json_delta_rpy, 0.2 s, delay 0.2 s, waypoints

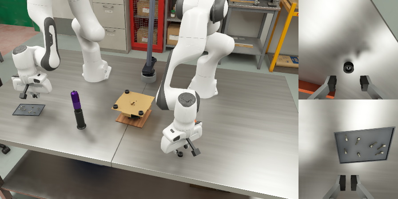R 439 -537 840, -1 0 -100, 11 -99 0, 9. L 593 296 805, 0 0 -100, 70 -71 0, 44. Camera 1357 329 1653, -77 -19 -61, -24 97 1

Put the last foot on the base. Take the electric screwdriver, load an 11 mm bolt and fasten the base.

{"right": {"position": {"x": 6.9, "y": -31.9, "z": -25.2}, "rotation": {"roll": 0.5, "pitch": -0.3, "yaw": 8.5}}, "left": {"position": {"x": 0.0, "y": 0.0, "z": 0.6}, "rotation": {"roll": -0.2, "pitch": -0.3, "yaw": 0.1}}}
